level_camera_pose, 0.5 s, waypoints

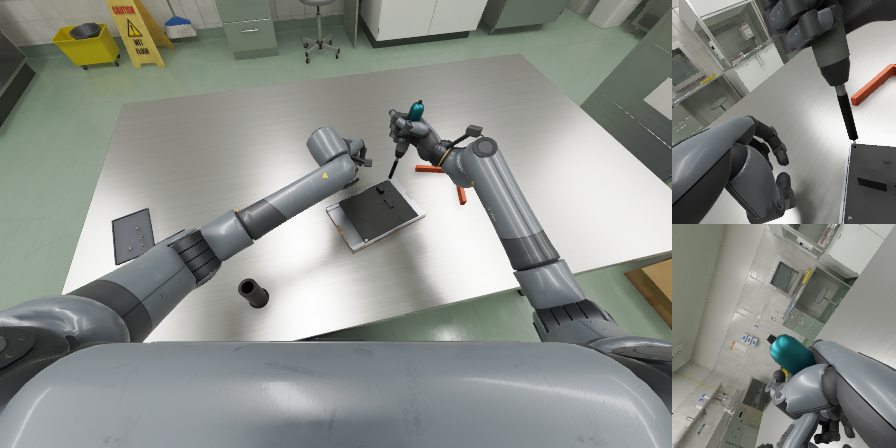R 118 402 511, -99 -15 6, 4 13 99, 0, tips 38 59 105, 24 38 69, 6 36 69, -13 33 63. L 62 567 520, 19 98 4, -29 9 -95, 1, tips 18 -34 107, 25 -59 109, 6 -44 75, -13 -40 66. Base. Head 0 60. Camera 612, 0 87 50, 100 0 0
R530601378401485506504513599000t500500500i500500500m500500500r500500500 L516642380519598504471509405001t500500500i500500500m500500500r500500500 B500500500 E500500

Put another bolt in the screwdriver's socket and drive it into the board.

R529603378401486506504513599000t499503499i501509487m501507489r499509492 Lm500500499r500500499 E499500
